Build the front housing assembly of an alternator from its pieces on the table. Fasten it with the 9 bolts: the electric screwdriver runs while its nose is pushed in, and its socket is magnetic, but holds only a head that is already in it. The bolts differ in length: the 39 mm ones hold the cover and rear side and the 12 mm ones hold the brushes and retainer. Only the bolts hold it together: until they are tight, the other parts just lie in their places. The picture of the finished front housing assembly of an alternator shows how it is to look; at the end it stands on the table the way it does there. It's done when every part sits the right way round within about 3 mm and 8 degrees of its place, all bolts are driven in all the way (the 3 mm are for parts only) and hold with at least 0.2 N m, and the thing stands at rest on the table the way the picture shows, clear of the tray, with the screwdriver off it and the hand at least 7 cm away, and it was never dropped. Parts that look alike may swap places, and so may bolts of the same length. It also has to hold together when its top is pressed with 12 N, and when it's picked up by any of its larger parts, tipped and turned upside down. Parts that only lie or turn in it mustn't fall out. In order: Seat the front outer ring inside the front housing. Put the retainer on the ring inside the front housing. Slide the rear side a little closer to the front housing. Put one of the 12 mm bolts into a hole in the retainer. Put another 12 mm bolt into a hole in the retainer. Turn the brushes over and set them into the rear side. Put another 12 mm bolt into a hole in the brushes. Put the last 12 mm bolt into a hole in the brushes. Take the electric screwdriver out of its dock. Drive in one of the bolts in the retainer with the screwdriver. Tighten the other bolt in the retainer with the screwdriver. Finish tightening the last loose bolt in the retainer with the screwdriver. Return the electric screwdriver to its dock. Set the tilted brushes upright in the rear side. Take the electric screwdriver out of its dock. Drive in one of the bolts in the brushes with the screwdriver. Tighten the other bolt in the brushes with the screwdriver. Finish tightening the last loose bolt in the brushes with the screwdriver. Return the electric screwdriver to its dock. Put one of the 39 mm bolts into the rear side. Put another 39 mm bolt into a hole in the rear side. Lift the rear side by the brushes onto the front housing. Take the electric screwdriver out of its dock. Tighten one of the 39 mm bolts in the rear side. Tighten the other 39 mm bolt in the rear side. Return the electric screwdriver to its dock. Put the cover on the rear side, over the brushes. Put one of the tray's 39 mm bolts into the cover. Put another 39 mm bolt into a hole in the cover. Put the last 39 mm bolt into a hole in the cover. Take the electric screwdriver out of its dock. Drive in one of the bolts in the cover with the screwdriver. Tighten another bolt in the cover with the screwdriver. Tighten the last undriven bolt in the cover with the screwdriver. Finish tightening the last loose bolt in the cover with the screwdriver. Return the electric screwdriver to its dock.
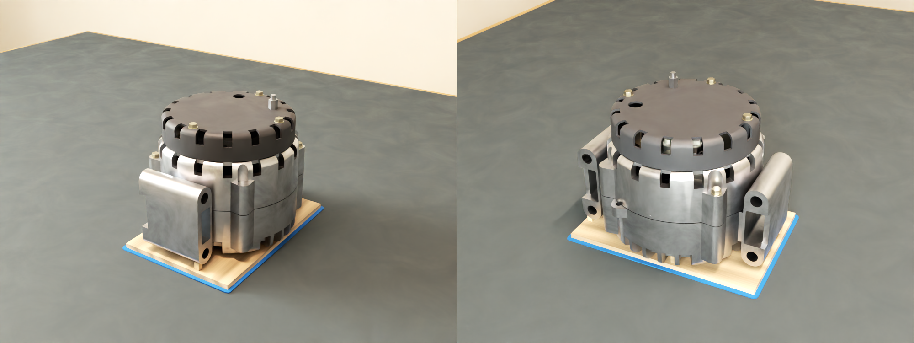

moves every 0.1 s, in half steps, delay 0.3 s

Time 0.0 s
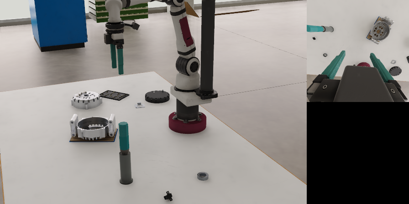C521 R463619635500600500465500594080

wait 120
R503506494500496500474
R508516482499490501500
R513528469498480504500
R520538457498472504500
R526544449497468503500
R531548445496466504500
R532550443496464504500
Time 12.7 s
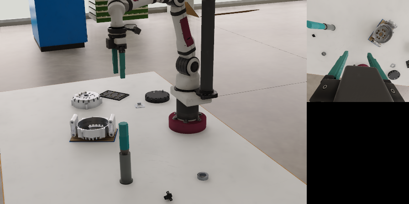C521 R465625628498600499452500588054

R537550445496462504500
R541550444494462503500
R545550446493464504500
R548548446493464504500
R549548447493464501500
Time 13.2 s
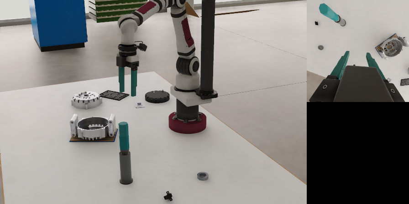C521 R475638613495600495425500567054

R551548449493464501500
R553548452493464501500
R556548452493462501500
R559550455493462501500
R563550456492464500500
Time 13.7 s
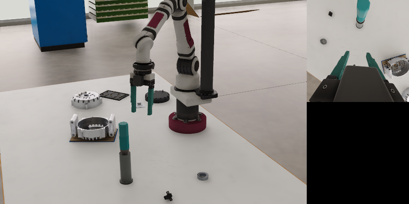C521 R488652599495599489408500538054

R564550461493464498500
R566550462493462498500
R568550465493462498500
R571550468493464498500
R571548471493464498500
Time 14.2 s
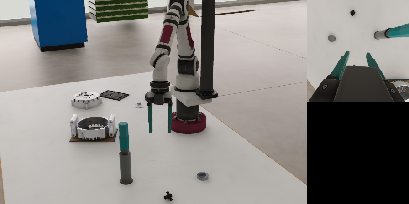C521 R507667587500598483400500500054

R573548474492464497500
R576548474492464497500
R573548477494464497500
R567546482494466497500
R559538487494472497500
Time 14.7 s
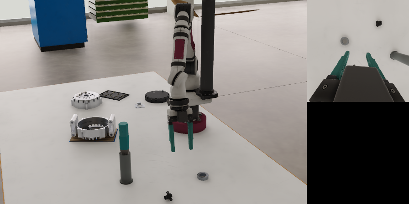C521 R525680580506597479404500470054

R546526491496480496500
R529516493497488497500
R513506496
R503502500499498499500
R500500500
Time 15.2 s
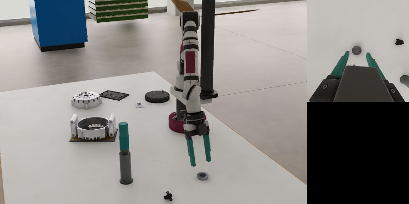C521 R538689576513597478413500450054

hold
hold
hold
hold
hold
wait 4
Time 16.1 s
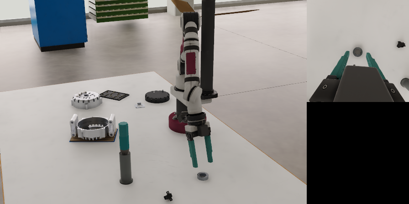C521 R539689576513596477414500449054

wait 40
R500504500504500502500
R501508501508498503500
R500518500511498506500
R499530499511498509500
R500536497508498506500
R502534496
R502530496
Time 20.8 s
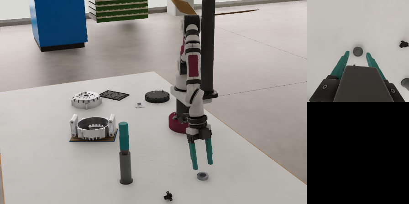C521 R539693576509598485415500448054

R503524497
R503516497
hold
hold
R500500500500500500478
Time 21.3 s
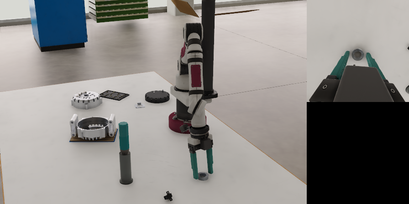C521 R539700575509599487415501448054

hold
hold
hold
hold
R499492501
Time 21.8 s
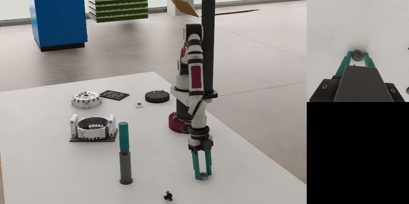C521 R539701575509599487415501448039

R499480501500500500490
R500474500
R500476500
R500484500
hold
R500498500
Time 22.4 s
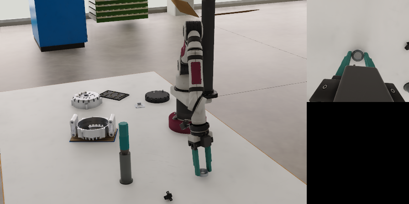C521 R539696575509599487415500448039

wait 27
R493496501
R476486506
R455474513
R432464521
R419458527
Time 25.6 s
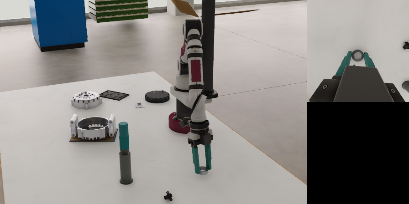C521 R537694576509599486415501448039

R415454531
R413454538
R414456545503498503500
R413458550
R413458552
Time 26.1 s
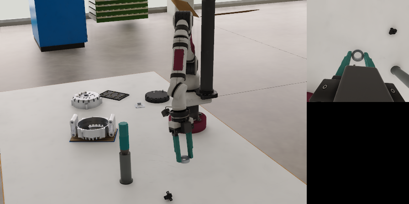C521 R518683583510599486415501448039

R414460554503500500500
R415462558
R416464563
R416470565501498501500
R416476568
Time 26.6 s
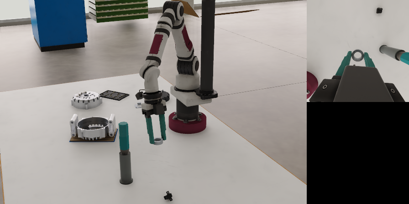C521 R495672597510599486415501447039

R417484570
R417490570
R416496568
R416502568503498500500
R419508571
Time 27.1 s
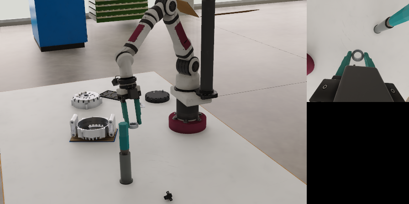C521 R473665615510598486416501446039

R419512574
R421514580
R428518582
R437526585
R444536587503498503500
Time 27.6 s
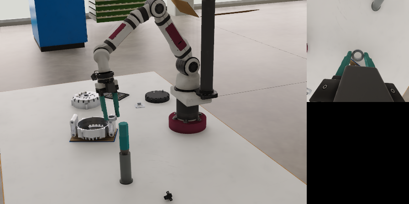C521 R451667635511598486416502445039

R449546584
R457552580
R464554573
R473554560
R483554535
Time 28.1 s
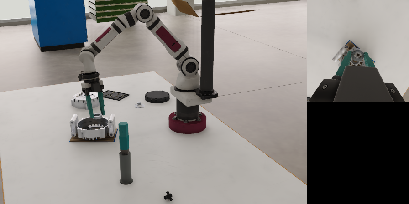C521 R435676657511598486417501445039

R492552515
R497546506
R499536501500500500500
R500518500
hold
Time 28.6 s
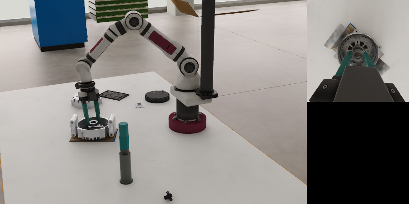C521 R430690668510599487417501445039

hold
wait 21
R501502499
R500506497
R500508497
R501508499
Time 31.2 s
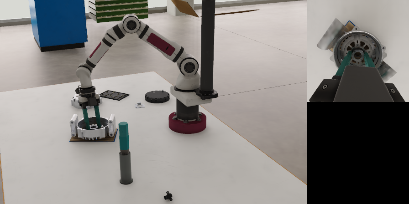C521 R431694668510599487417501445039

R501510499501500501500
R501510499
R500500500
hold
hold
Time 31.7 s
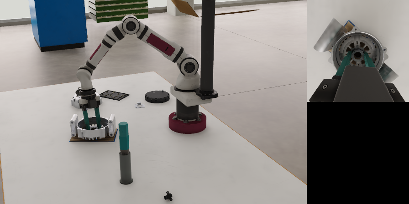C521 R431696667510599488417502445039

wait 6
R499500499
hold
R500500497
R503500497
R503502500
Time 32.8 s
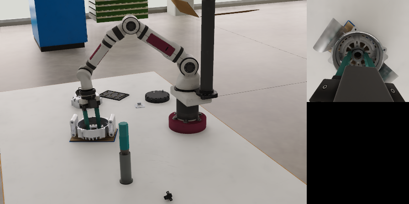C521 R431696667510599488417501445039

R503502503
R501502504
hold
R498500504
R497500503
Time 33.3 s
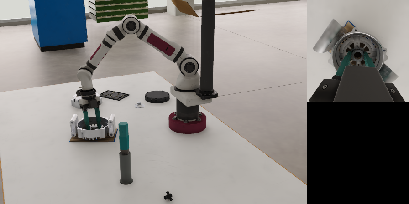C521 R431696667509599487417501445039

R497502500
R499502499
hold
R501502499
R503502500
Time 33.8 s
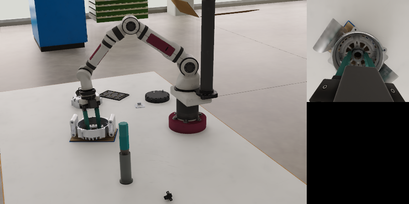C521 R431696667510599488417502445039

hold
R501500501
R500500503
hold
R499502501
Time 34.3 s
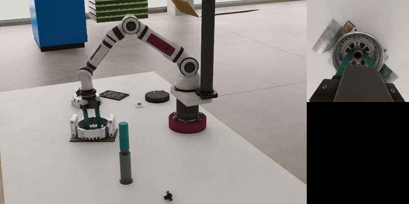C521 R431696667509599487417501445039

hold
R500500500
hold
hold
hold
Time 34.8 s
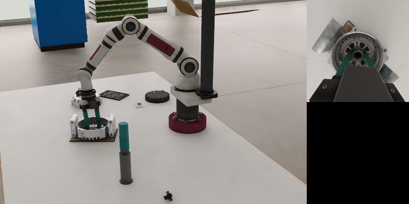C521 R431697667510599488417501445039

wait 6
R500500500500498500515
hold
hold
hold
hold
hold
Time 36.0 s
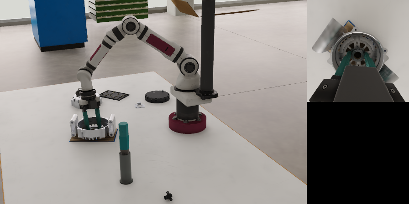C521 R431697667510599488417501444054

R501494501
R500480503
R498466504
R496456504
R496456504
R497466503
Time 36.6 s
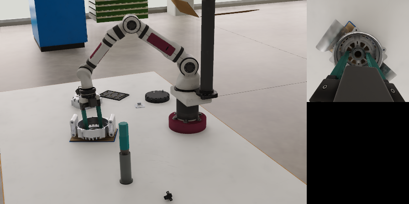C521 R431692668510599488417501444054

R497478500
R497490500
R500496500
hold
hold
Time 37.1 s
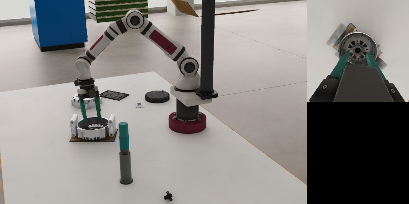C521 R430684668510599488417501444054

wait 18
R501502499500502500460
R507510496500502500460
R512516492500500500460
R515520492
R515520492
R513520491
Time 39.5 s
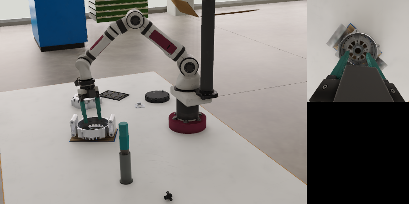C521 R431686667510599488417501445054

R512520492500500500460
R507522496500500500470
R503520500
R500512500
hold
